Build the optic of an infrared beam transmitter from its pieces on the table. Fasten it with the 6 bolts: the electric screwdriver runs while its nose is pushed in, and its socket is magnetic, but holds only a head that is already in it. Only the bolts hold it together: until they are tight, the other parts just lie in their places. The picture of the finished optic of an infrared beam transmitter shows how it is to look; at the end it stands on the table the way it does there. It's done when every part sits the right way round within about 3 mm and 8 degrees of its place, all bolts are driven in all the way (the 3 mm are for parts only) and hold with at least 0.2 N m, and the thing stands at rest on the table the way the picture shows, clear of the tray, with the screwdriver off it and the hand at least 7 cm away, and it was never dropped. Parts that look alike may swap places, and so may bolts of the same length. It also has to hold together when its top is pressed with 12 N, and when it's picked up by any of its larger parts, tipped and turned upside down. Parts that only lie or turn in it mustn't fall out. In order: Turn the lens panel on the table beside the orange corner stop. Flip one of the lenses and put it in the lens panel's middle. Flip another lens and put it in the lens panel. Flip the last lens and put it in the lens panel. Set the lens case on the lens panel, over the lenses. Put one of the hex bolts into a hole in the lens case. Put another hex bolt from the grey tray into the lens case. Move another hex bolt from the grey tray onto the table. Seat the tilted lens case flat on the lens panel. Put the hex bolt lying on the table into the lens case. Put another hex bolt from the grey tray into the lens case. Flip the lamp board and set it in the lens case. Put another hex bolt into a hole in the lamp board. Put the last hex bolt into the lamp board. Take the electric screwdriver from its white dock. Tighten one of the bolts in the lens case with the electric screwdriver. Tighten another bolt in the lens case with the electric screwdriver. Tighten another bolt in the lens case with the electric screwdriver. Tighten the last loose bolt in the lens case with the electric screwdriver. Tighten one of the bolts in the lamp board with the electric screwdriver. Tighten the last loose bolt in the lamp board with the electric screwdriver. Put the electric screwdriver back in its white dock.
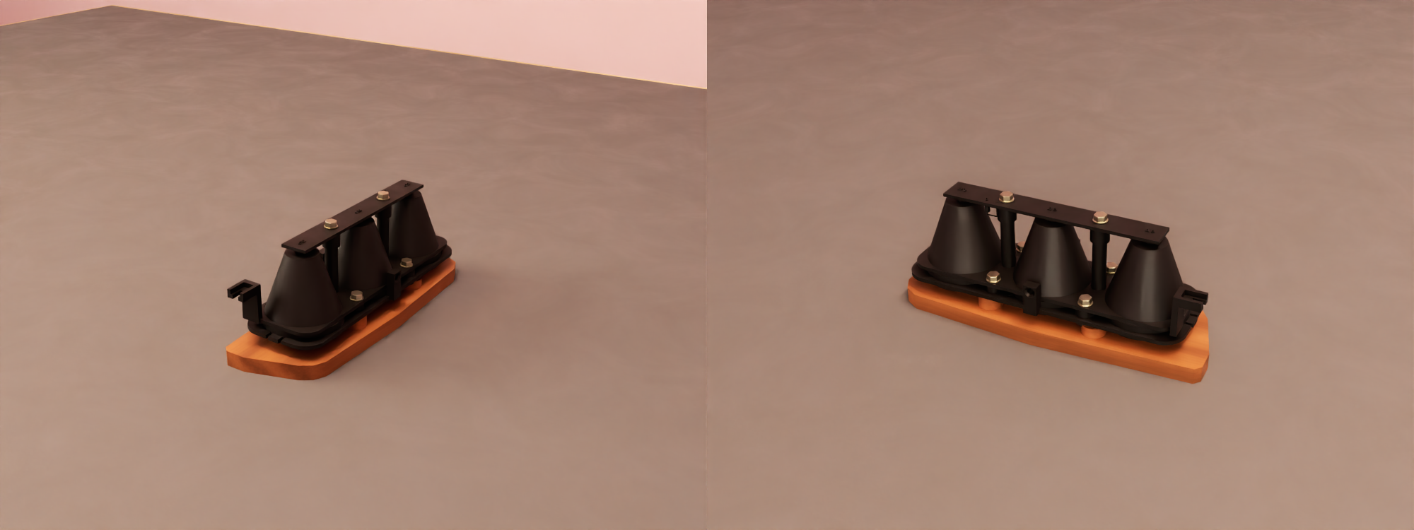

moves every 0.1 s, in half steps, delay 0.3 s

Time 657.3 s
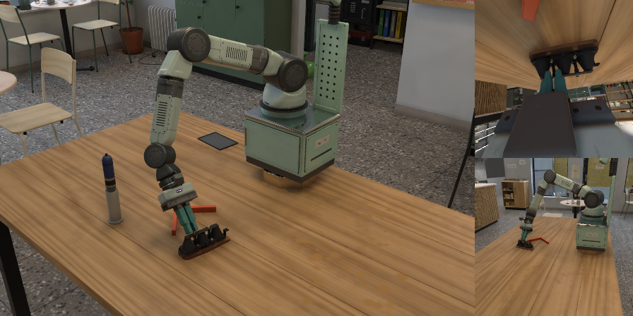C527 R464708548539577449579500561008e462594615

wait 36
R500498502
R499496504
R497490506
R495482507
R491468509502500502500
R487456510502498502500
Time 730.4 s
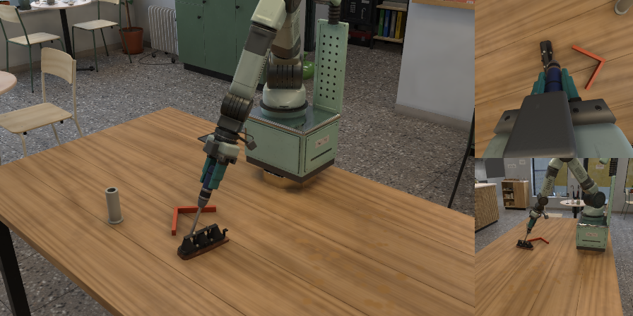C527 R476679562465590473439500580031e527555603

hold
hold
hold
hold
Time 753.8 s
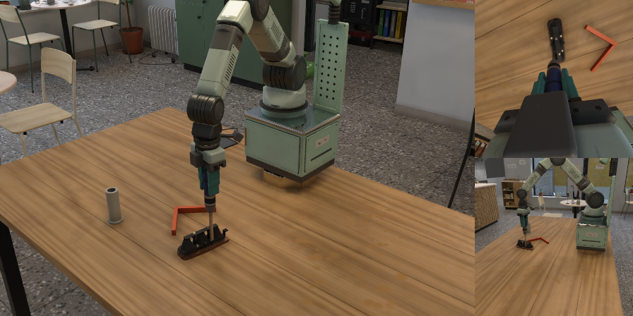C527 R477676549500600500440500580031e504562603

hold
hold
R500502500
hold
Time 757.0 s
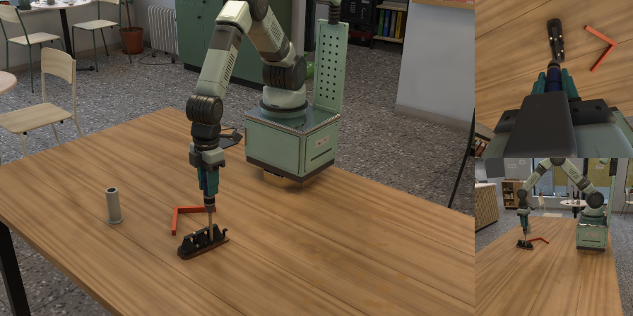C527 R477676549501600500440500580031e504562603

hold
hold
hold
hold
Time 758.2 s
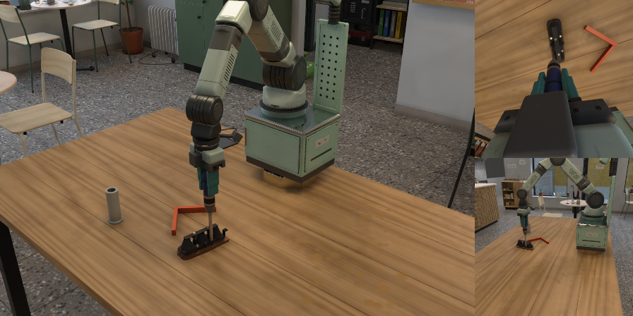C527 R477676549501600500440500580031e504562603

hold
hold
hold
hold
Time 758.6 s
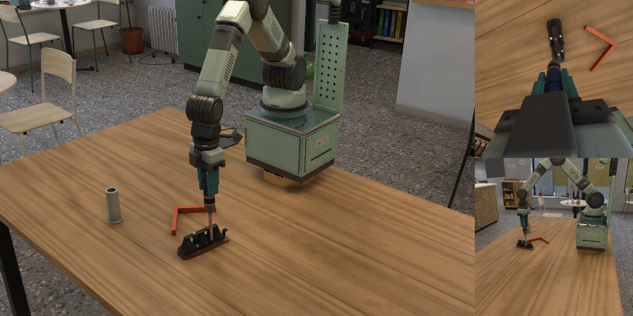C527 R477676549501600500440500580031e504562603

hold
hold
hold
hold
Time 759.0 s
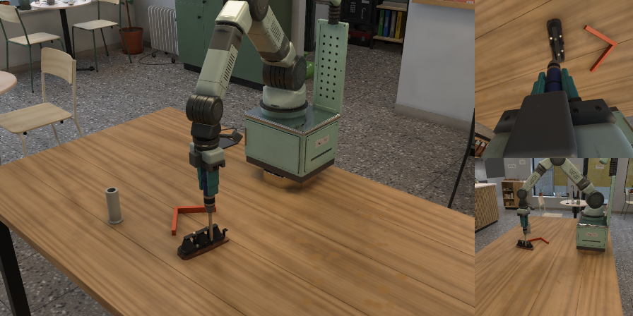C527 R477676549501600500440500580031e504562603

hold
hold
hold
hold
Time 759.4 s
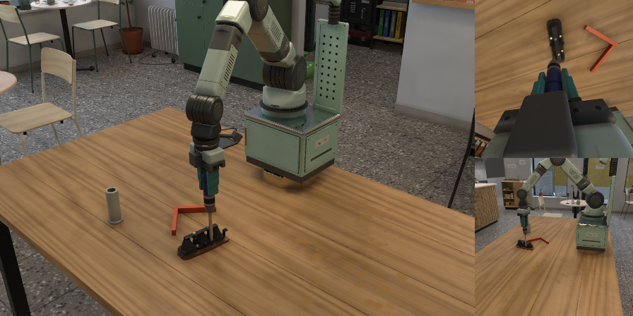C527 R477676549501600500440500580031e504562603

hold
hold
hold
hold
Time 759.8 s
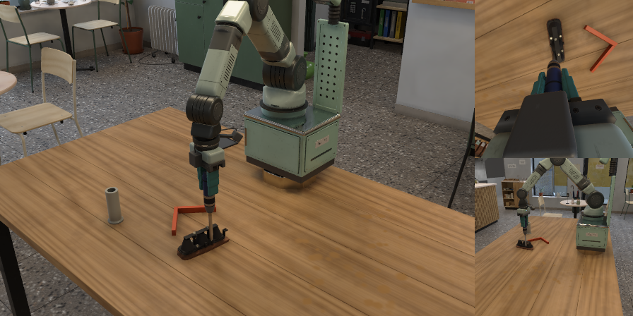C527 R477676549501600500440500580031e504562603

hold
hold
hold
hold
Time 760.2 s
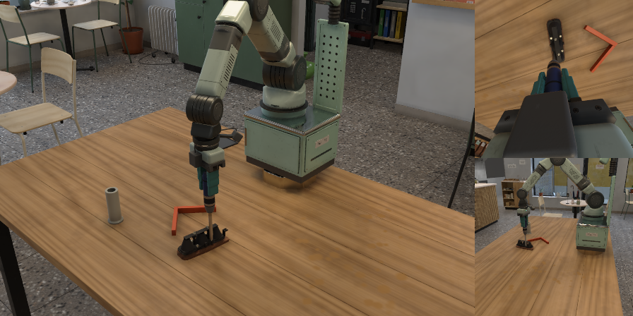C527 R477676549501600500440500580031e504562603

hold
hold
hold
hold
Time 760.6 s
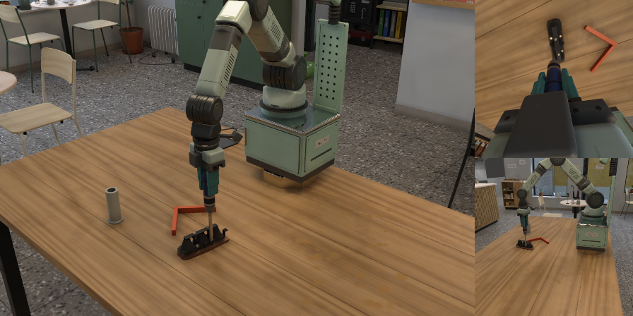C527 R477676549501600500440500580031e504562603

hold
hold
hold
hold
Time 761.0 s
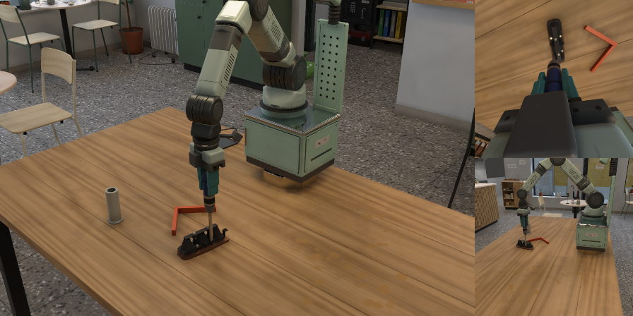C527 R477676549501600500440500580031e504562603

hold
hold
hold
hold
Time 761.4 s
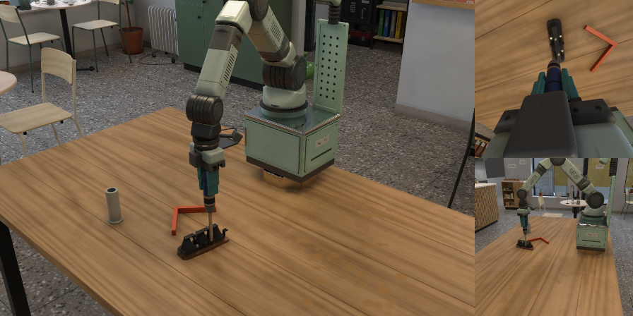C527 R477676549501600500440500580031e504562603

hold
hold
hold
hold
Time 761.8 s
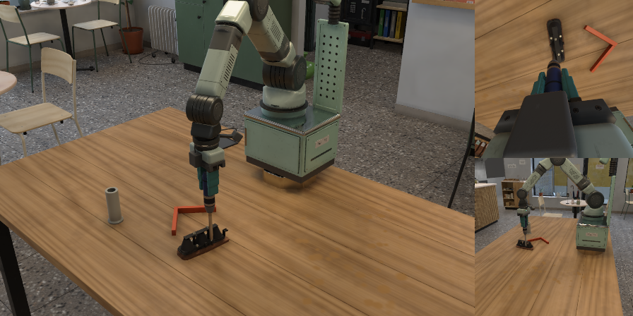C527 R477676549501600500440500580031e504562603

hold
hold
hold
hold
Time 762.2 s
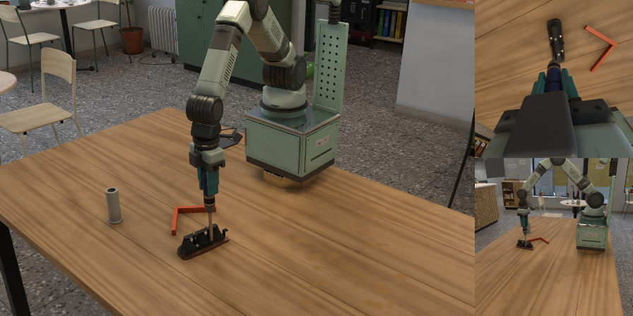C527 R477676549501600500440500580031e504562603

hold
hold
hold
R500506500
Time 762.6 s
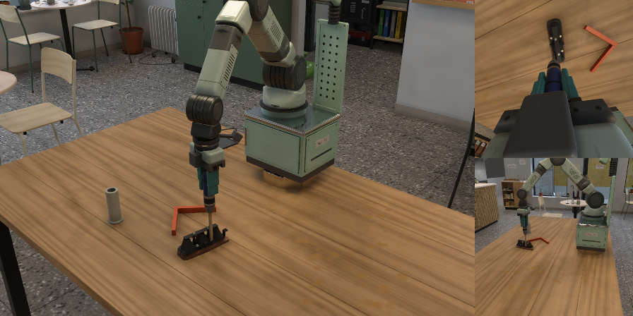C527 R477676549501600500440500580031e504562603

R500508500
R500510502
R500510502
R500510500
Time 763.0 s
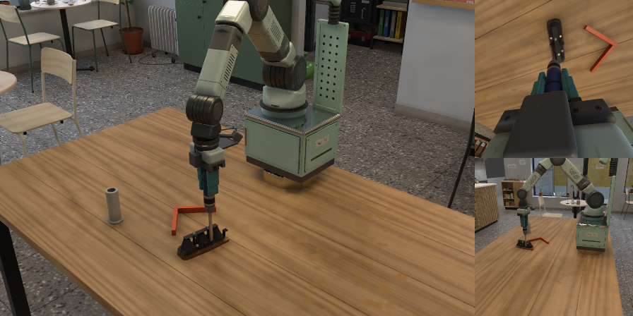C527 R477676549501600500440500580031e504562603

hold
hold
hold
hold
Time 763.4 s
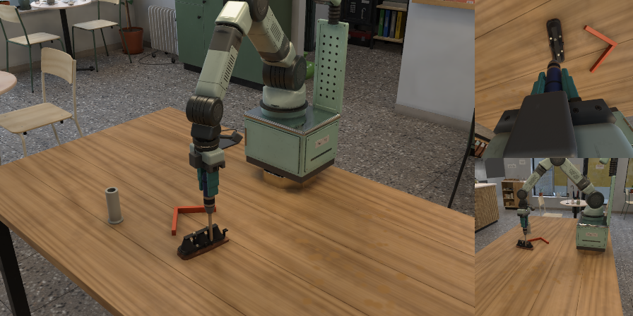C527 R477677549500600500440500580031e503562602

hold
hold
hold
hold
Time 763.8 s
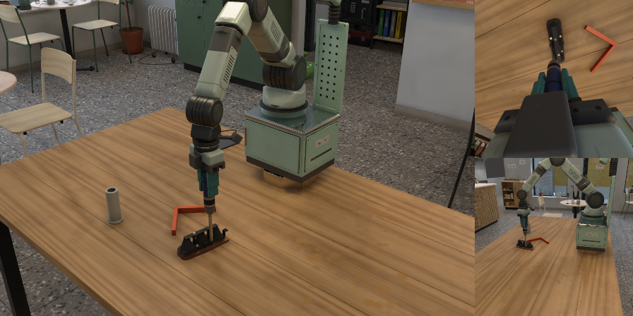C527 R477677549501600500440500580031e503563602

hold
hold
hold
hold
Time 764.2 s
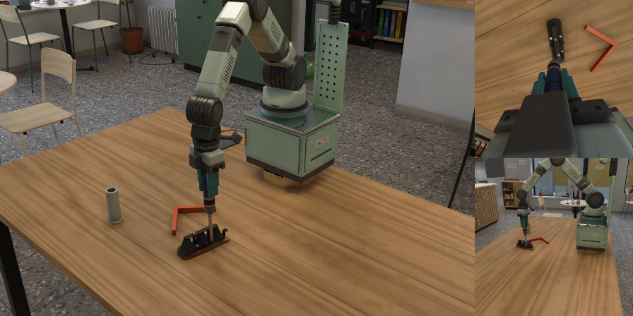C527 R477677549501600500440500580031e503563602

R500506500
R500508500
R500510500
R500514500
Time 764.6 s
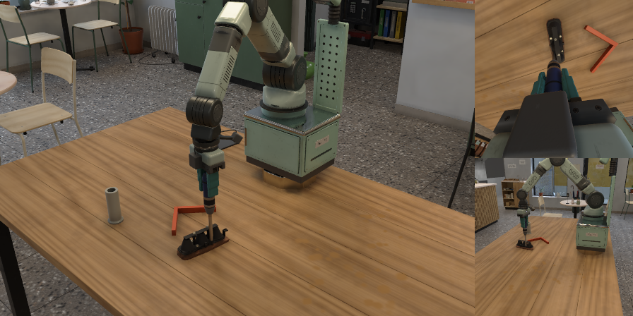C527 R477677549501600500440500580031e503563602

R500514500
R500514500
R500516500
hold
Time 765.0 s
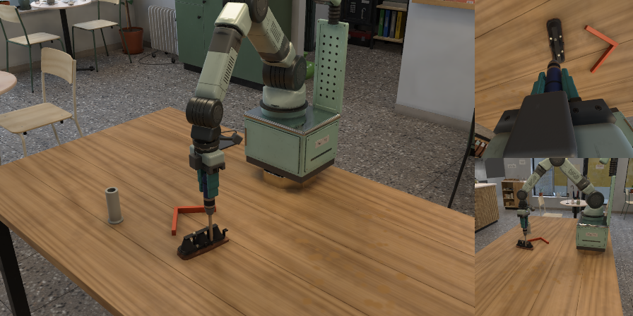C527 R477678549501600500440500580031e503563602

hold
R502518502
hold
hold
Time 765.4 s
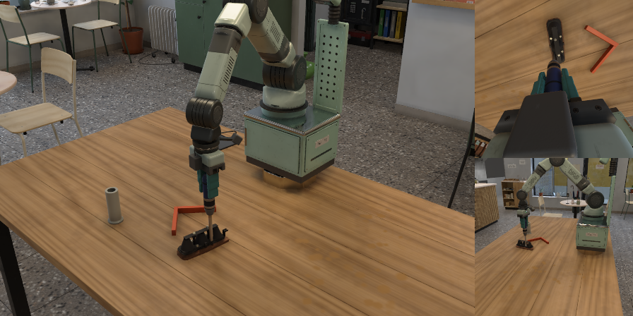C527 R477678549501600500440500580031e503563602

hold
hold
hold
hold
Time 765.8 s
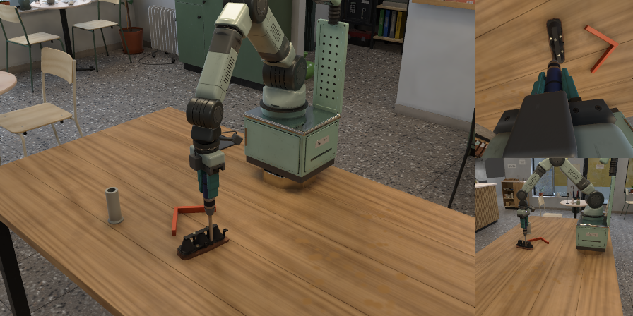C527 R477678549500600500440500580031e503563602

hold
hold
hold
hold
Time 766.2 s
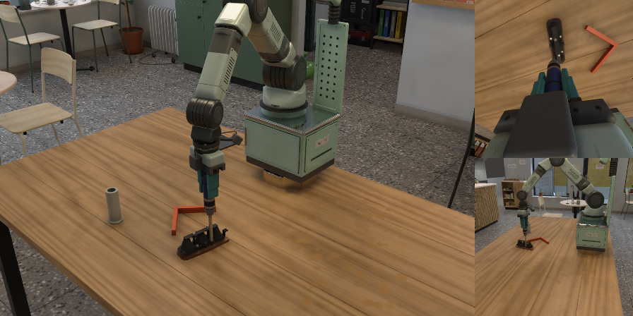C527 R477678549500600500440500580031e503563602

hold
hold
hold
hold
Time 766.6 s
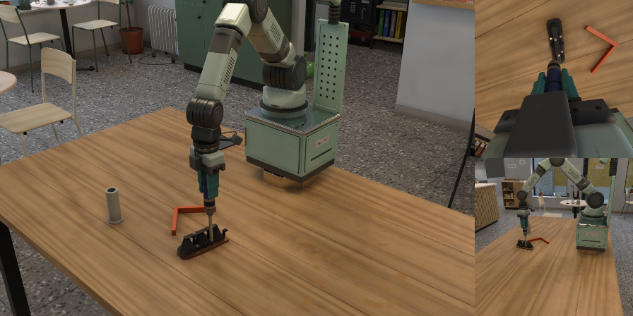C527 R477678549500600500439500579031e503563602

hold
hold
hold
hold
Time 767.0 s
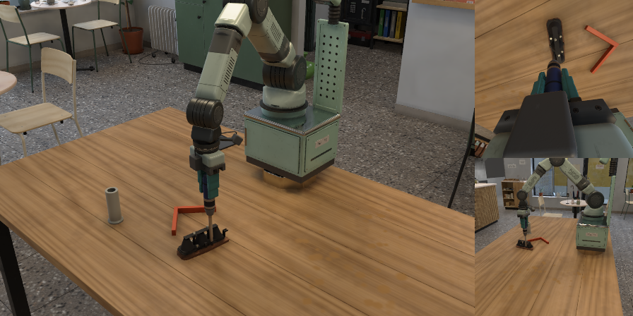C527 R477678549500600500440500580031e503563602

hold
hold
hold
hold
